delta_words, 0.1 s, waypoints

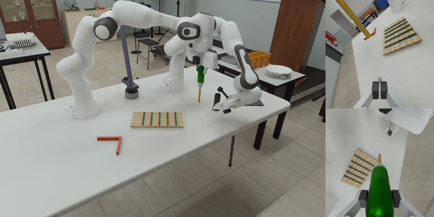R 206 446 1201, 0 100 0, 55 0 -83, 36. L 304 679 1208, -95 24 -22, -6 55 84, 2. Camera 786, 0 49 87, 100 0 0

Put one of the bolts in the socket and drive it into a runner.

R up 2 away 1 cw 1 close 36 L left 32 up 4 near 1 tipaway 12 ccw 3 tipleft 9 open 3
